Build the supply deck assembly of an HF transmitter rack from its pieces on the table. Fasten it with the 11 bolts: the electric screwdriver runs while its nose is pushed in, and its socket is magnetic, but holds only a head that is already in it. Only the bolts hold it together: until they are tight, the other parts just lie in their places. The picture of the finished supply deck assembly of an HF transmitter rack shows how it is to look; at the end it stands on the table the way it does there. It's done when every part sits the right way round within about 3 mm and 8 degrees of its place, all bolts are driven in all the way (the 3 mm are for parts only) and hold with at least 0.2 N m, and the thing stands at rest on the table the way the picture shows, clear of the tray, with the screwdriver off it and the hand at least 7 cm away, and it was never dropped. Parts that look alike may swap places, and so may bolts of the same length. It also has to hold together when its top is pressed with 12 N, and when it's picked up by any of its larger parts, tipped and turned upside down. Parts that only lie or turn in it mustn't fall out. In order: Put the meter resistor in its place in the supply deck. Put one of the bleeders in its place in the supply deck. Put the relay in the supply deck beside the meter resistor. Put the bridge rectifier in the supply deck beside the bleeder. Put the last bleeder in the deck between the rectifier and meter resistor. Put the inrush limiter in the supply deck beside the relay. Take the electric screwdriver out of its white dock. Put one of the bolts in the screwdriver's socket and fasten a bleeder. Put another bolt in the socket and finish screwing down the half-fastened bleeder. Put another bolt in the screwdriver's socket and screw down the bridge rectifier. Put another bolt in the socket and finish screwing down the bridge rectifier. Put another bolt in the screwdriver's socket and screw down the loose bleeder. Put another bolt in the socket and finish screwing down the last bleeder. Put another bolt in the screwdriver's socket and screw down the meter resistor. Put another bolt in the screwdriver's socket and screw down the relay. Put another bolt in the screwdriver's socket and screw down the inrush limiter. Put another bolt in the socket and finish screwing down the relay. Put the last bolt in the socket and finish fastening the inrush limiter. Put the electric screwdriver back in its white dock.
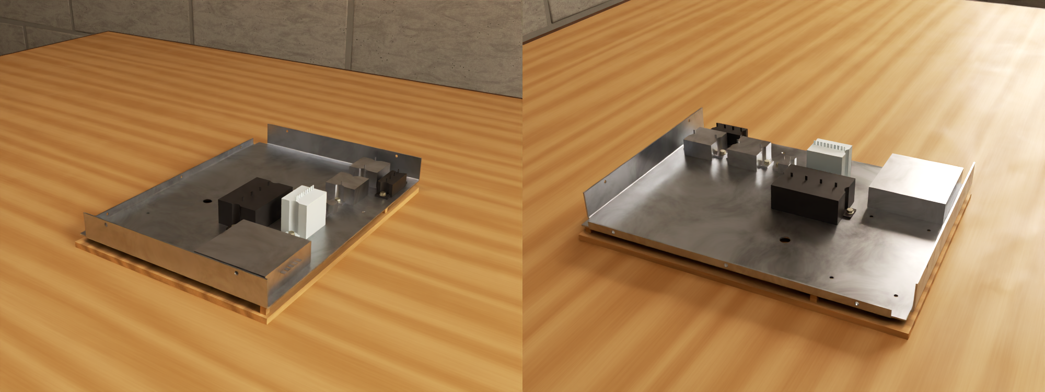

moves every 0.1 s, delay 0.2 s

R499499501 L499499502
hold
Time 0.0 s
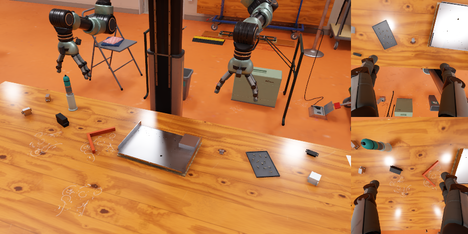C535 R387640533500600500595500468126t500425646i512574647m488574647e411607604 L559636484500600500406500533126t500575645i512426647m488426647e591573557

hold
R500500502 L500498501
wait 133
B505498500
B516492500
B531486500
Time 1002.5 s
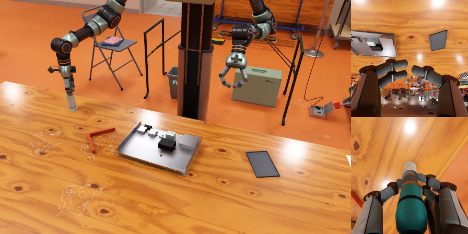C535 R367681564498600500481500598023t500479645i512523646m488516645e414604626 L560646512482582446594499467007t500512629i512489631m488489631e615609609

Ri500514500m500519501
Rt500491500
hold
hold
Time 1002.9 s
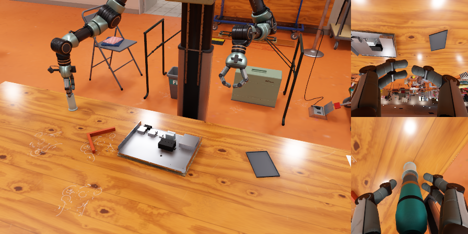C535 R367681564498600500481500598062t500460645i512540646m488538646e414604626 L560646512482582446594499467007t500512629i512489631m488489631e615609609

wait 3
R500498501
R501496501
R501491501
R501483501
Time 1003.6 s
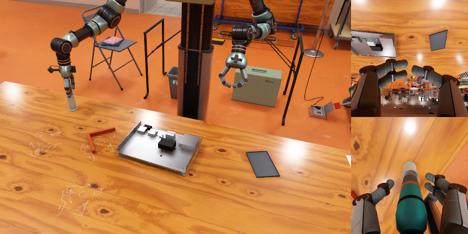C535 R367680564498600500481500598065t500459645i512541646m488540646e414604627 L560646512482582446594499467007t500512629i512489631m488489631e615609609

R501471501
R501461501
R501453501
R501450501
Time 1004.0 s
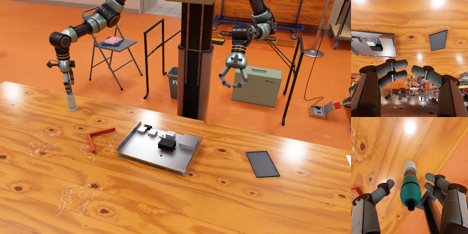C535 R367669564497600499481500598065t500459645i512541646m488540646e411603631 L560646512482582446594499467007t500512629i512489631m488489631e615609609

R502453501
R502462501
R501478501
hold
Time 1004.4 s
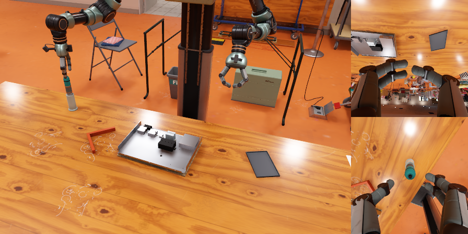C535 R367650564497600499481500598065t500459645i512541646m488540646e406598634 L560646512482582446594499467007t500512629i512489631m488489631e615609609

hold
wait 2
R501498501
hold
hold
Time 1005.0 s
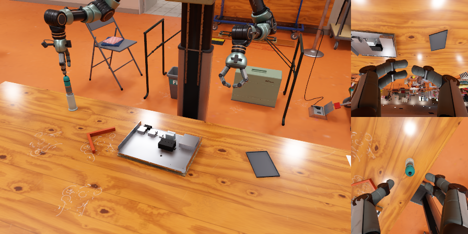C535 R367649564498600500481500598065t500459645i512541646m488540646e405598634 L559646512482582446594499467007t500512629i512489631m488489631e615609609

hold
hold
hold
hold
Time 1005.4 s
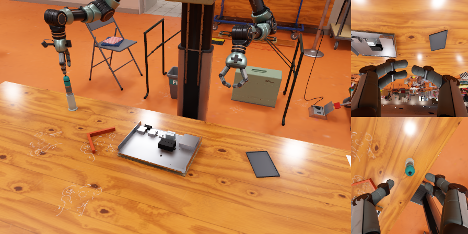C535 R367648564498600500481500598065t500459645i512541646m488540646e405598635 L560646512482582446594499467007t500512629i512489631m488489631e615609609

hold
hold
hold
hold
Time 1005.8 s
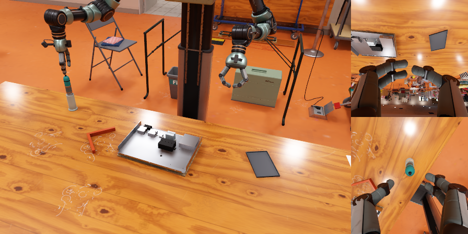C535 R367648564498600500481500598065t500459645i512541646m488540646e405598635 L560646512482582446594499467007t500512629i512489631m488489631e615609609

done
